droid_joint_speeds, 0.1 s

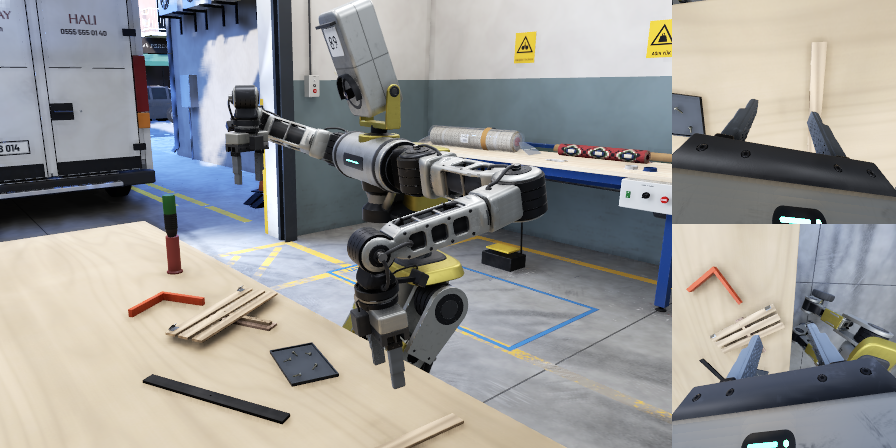R joints 109 49 -79 120 114 -105 135, 336 -173 1070, 1 0 -100, -86 -50 0, 64. L joints 81 98 -93 100 89 -86 -2, 279 528 855, -15 0 -99, 7 100 -1, 70. Torso joints 369. Base. Camera 666 1271 1306, -36 -90 -24, -93 37 -1

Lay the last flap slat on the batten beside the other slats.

[-0.01, 0.01, 0.00, 0.02, -0.01, 0.01, 0.00, 0.42, -0.07, 0.05, 0.03, -0.60, 0.14, -0.01, 0.00, 0.34, 0.007, 0.000, 0.000, 0.00]
